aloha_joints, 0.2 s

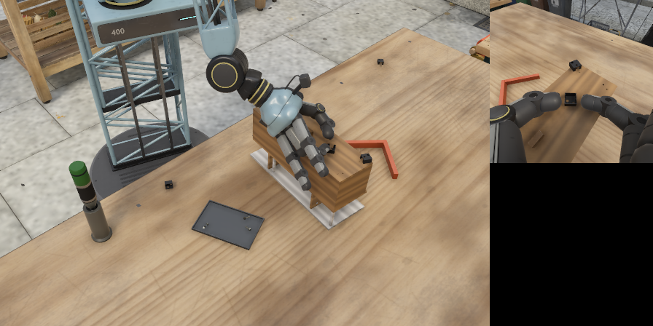R joints -13 39 -2 121 131 45 -72, 750 284 945, 56 64 -52, 76 -65 1, 26, tips 0 -26 158, 30 125 157, 0 23 160, -30 123 159. Torso joints 505. Base. Camera 1377 -184 1638, -65 28 -71, 39 92 0
[-0.226, 0.676, -0.035, 2.114, 2.283, 0.777, -1.256, 0.17, 0.000, -0.026, 0.158, 0.030, 0.125, 0.157, 0.000, 0.023, 0.160, -0.030, 0.123, 0.159, 0.505, 0.000, 0.000, 0.000]

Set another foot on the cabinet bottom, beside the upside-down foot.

[-0.144, 0.685, 0.007, 2.055, 2.023, 0.776, -1.056, 0.17, 0.000, -0.026, 0.158, 0.030, 0.124, 0.157, 0.000, 0.024, 0.160, -0.030, 0.125, 0.156, 0.505, 0.000, 0.000, 0.000]
